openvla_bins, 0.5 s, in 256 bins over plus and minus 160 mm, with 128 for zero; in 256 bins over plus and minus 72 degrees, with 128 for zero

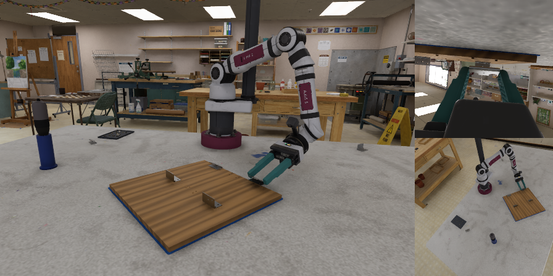R 135 98 649, -74 49 -46, 62 21 -76, 41. Camera 295, 2 -97 -26

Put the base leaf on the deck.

128 132 129 128 128 128 118
